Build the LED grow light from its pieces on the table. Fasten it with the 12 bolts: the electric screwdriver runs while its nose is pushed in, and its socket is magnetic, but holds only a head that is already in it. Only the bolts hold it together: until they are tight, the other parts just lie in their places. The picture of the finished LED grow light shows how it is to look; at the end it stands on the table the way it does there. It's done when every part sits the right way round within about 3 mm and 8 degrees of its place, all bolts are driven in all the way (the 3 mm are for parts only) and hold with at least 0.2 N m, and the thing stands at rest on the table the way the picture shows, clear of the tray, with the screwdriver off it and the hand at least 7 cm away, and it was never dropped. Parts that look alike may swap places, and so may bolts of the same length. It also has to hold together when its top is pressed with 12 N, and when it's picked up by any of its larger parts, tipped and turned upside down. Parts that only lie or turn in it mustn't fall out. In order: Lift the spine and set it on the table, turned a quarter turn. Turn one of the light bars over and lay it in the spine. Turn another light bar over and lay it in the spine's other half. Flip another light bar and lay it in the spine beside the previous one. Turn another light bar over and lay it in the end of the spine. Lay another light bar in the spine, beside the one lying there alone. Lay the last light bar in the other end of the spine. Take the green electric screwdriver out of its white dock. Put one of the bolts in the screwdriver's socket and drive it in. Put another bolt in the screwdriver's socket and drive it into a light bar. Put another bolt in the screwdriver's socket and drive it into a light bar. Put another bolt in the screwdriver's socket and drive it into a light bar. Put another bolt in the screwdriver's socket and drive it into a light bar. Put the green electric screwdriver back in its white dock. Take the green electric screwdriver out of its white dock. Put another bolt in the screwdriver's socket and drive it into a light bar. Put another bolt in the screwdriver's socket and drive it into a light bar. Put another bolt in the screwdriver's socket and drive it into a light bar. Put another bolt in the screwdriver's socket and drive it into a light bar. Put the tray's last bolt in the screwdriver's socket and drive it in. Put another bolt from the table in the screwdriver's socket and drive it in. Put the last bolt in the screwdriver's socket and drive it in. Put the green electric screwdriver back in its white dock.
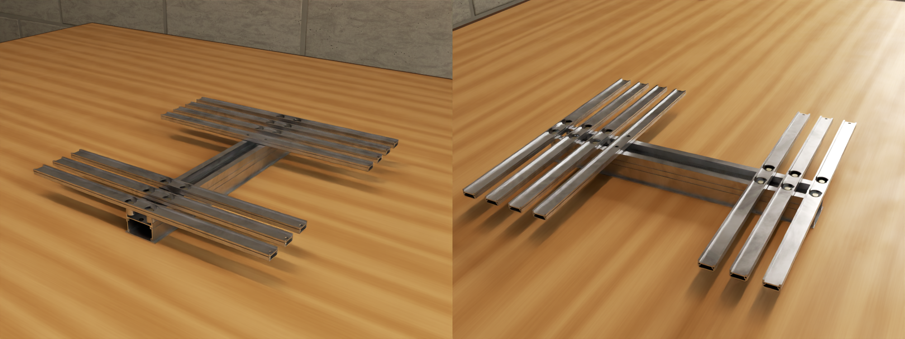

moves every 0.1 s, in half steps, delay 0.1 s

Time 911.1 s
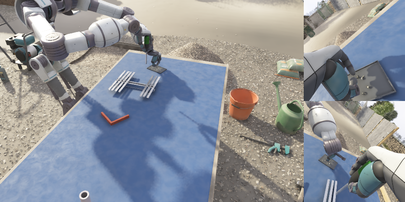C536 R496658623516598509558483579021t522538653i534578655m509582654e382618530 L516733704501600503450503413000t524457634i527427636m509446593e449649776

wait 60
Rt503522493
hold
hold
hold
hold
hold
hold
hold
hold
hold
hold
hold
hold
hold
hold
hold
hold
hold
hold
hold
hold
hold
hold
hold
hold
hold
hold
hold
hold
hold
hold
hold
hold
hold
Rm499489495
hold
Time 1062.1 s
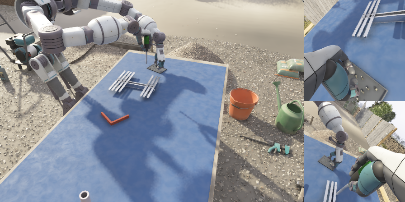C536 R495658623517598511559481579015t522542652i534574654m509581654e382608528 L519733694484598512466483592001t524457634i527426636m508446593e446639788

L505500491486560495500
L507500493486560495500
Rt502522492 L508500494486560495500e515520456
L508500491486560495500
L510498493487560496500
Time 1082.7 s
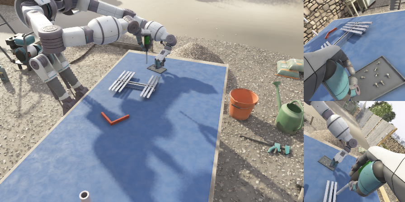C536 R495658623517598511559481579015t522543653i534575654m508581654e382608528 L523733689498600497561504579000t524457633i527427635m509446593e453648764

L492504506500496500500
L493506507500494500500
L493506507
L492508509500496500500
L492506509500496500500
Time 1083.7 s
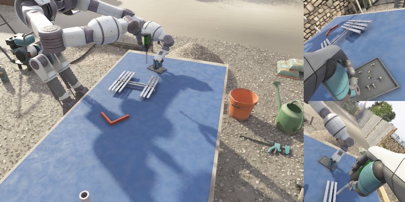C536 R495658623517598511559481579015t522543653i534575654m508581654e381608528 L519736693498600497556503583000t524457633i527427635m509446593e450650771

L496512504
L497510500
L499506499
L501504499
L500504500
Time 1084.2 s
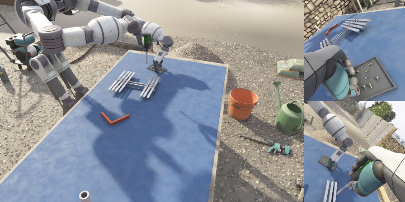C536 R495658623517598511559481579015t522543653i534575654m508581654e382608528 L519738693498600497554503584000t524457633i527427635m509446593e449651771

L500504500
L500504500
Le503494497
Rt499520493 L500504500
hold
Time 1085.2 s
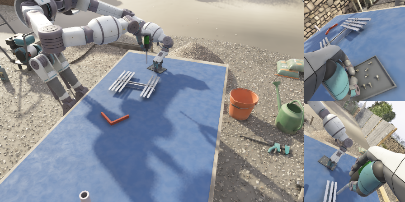C536 R495657623517598511559481579015t522543653i534575654m508581654e382608528 L519739693498600497554503584000t524457633i527427635m509446593e450651770

L499500501
Li499499501
Rt500519493
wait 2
Rt500520493
hold
L500502500
L500504500t499497500i500503500
Lt500495500i501505500
hold
Lt500496501i500504501
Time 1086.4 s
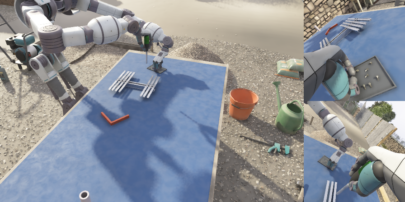C536 R495657623517598511559481579015t522543653i534575654m508581654e381608528 L519739693498600497554503584000t524453633i528431635m509446593e450651770

Lt500501500i500499500
Lt500500499i500501499m500500498
Lm500500496
L500502500t500499500i500502500
Lm500500496
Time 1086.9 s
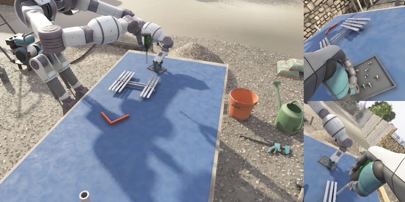C536 R495657623517598511559481579015t522543653i534575654m508581654e382608528 L519739693498600497554503584000t524453632i528432634m509446590e450651771

hold
hold
Lm500500499
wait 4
Lt500498499i500502499
Lt501496498i501504498m500500498
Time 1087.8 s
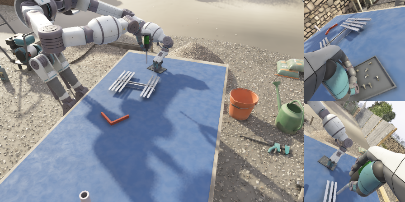C536 R495657623517598511559481579015t522543653i534575654m508581654e381608528 L519739693498600497554503584000t524453633i527432635m509445586e450651771

Lt501495498m500500496
L500500500i501505498
Lm500500496
L500496500
L501494501m500499497
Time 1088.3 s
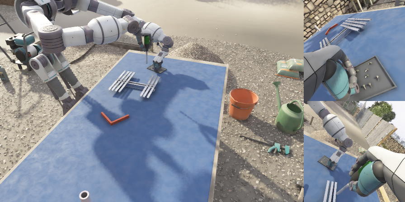C536 R495657623517598511559481579015t522543653i534575654m508581654e382608528 L519739693498600497554503584000t525452633i528432635m509445580e450651771

L501492501
L500492500
L499490499
L500488500
hold
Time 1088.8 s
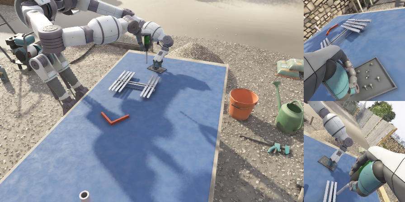C536 R495657623517598511559481579015t522543653i534575654m508581654e381608528 L519736693498600497554503584000t525452633i528432635m509444579e450650772

hold
Lt500496498
Rm501488496
hold
hold
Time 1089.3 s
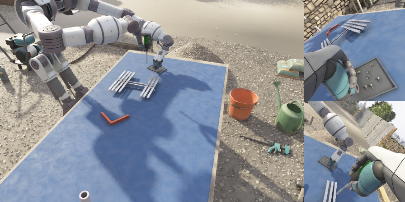C536 R495657623517598511559481579015t522542653i534575654m509582655e381608528 L519736693498600497554503584000t524452633i528432635m509444579e450650772

Ri498493498
Rt501519493m499489495
hold
hold
Rm500488496
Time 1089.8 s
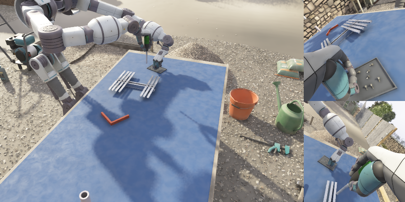C536 R495657623517598511559481579015t522543652i534575655m509582654e381608528 L519736693498600497554503584000t524452633i528432635m509444579e450650772

Rt501520492i498492497m500488495
Rt501521492 Li501505497
hold
Rt501523491i498491497m500487495
Rt502524491i498490497m500486495
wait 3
Ri498491497
Rt502523491m499487495
hold
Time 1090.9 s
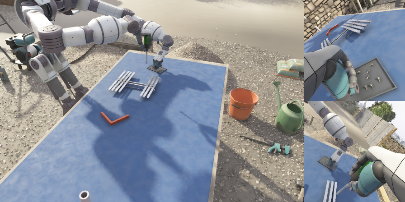C536 R495657623517598511559481579015t522543652i533575654m509582654e381608528 L519736693498600497554503584000t524452633i528432635m509444579e450650772

hold
L500504500
L499508501
L499512501
L500510500
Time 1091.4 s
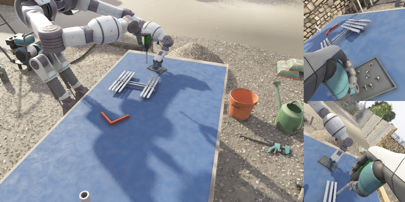C536 R495657623517598511559481579015t522543652i533575654m509582654e381608528 L519738693498600497554503584000t524452633i528432635m509444579e449650771

L500508497
hold
hold
Ri499491497
L500500503
hold
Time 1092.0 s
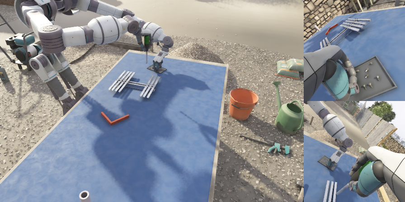C536 R495657623517598511559481579015t522543652i534575654m509582654e381608528 L519739693498600497554503584000t524452633i528432635m509444579e449651771

hold
Lt501496499
hold
Rt501522492 Lt500497499i500504498
Lt500499499i500501499
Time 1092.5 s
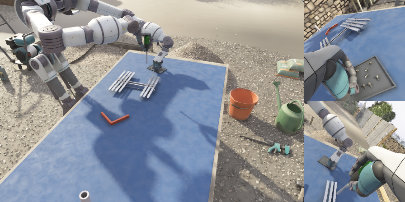C536 R495657623517598511559481579015t522543652i534575654m509582654e381608528 L519739693498600497554503584000t524452633i527432635m509444579e449651771

Lt500501500i500499500
hold
Lt500501500i500499500
Lt500502500i500498500m500500501
Lt500503500i500496500m500501506
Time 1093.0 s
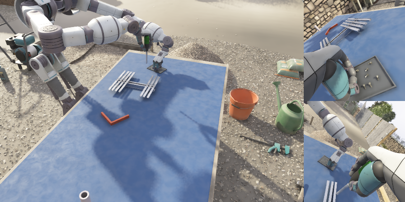C536 R495657623517598511559481579015t522543652i534575654m509582654e381608528 L519739693498600497554503584000t524454633i527430635m509445580e449651771

Lm500500507
Li499498500m500500507
Lm500500507
Rt501521492 Lm500501506
Lm500500503
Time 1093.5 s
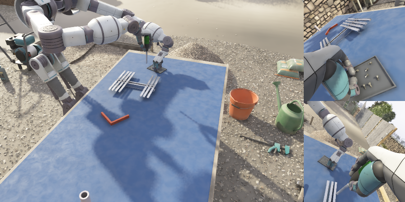C536 R495657623517598511559481579015t522543652i534575654m509582654e381608528 L519739693498600497554503584000t524456633i527427635m509446591e449651771

Lm500500502
hold
hold
Rt502522492
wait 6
L500498500
L500494500
L500492500
L501490499
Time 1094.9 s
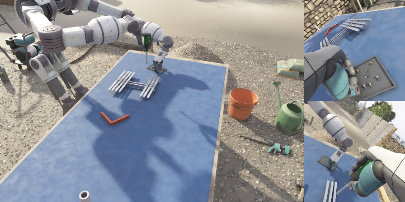C536 R495657623517598511559481579015t522543652i534575654m509582654e381608528 L519738693498600497555503584000t524456633i527427635m509446592e449650771

L503488497
L506484494
L511484491
L515486490
L518488490
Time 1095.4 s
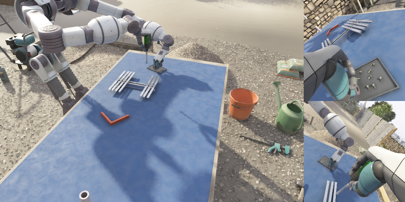C536 R495657623517598511559481579015t522543652i534575654m509582654e381608528 L520735692498600497554503584000t524456633i527427635m509446592e451649769

Rt501521492 L514490491
L511492494
L506494497
hold
L500500500
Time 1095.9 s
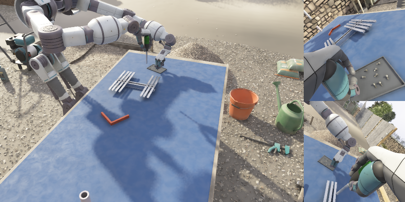C536 R495657623517598511559481579015t522543652i534575654m509582654e382608528 L523733690498600497555503584000t524456633i527427635m509446592e452649766

hold
hold
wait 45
Rt502521492
hold
Ri498491497
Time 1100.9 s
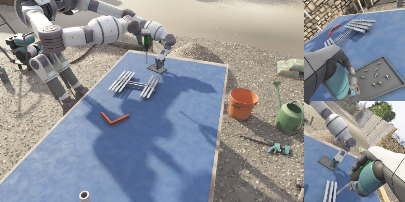C536 R495657623517598511559481579015t522543652i534575654m509581654e381608528 L523733690498600497554503584000t524456633i527427635m509446592e452649766

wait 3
L499500501
L494502503500498500500
L492504506500496500500
L492504506500494500500e496496516
L492504506
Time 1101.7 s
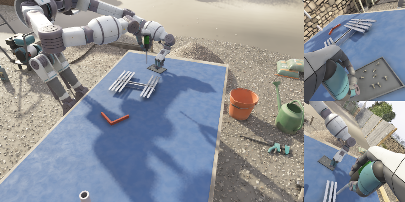C536 R495657623517598511559481579015t522543652i534575654m509581654e381608528 L522734691498600497552503585000t524456633i527427635m509446592e451649769

L492504509499496501500
L489508509499494501500
L492506509500494500500
L492506506500496500500
L492506506500496500500
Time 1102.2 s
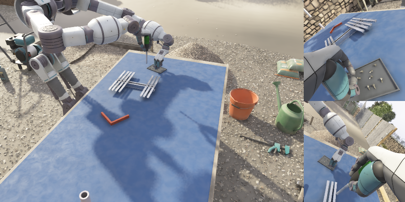C536 R495657623517598511559481579015t522543652i534575654m509581654e381608528 L520735693498600497549503587000t524456633i527427635m509446592e449649773

L492506506500494500500
L492506509
L493508507500496500500
L494510503
L497510500
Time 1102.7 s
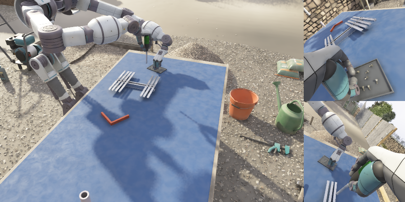C536 R495657623517598511559481579015t522543652i534575654m509581654e381608528 L518738694498600497546503589000t524456633i527427635m509446592e448650776

L500508500
L501504499
L500504500
hold
L500504500
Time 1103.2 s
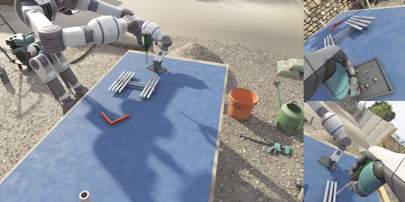C536 R495657623517598511559481579015t522543652i534575654m509581654e381608528 L518739694498600497546503589000t524456633i527427635m509446592e447651775

hold
L500504500
L500504500
L500506500
L500500500
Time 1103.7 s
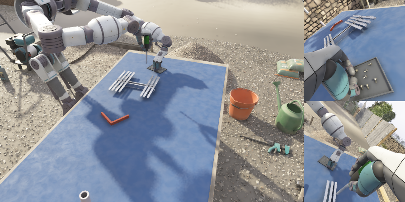C536 R495657623517598511559481579015t522543652i534575654m509581654e381608528 L518739694498600497546503589000t524456633i527428635m509446592e448651775

Rt501521492 Li500499501
hold
Li500499501
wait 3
Li499499500
hold
hold
Li499499501
hold
L499502501t500498501i500501501
Lt500496500i501505500
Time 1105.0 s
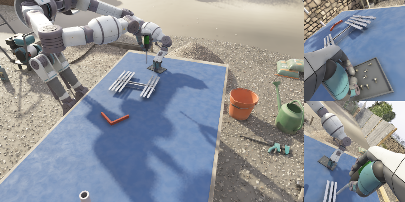C536 R495657623517598511559481579015t522543652i534575654m509581654e381608528 L518739694498600497546503589000t524456633i527427635m509446593e448651775

Lt500495500
L500502500t500496500i501505500
Lt500496500i500504500
Lt500501500i499500500
Lt500499499i500501499m500500498
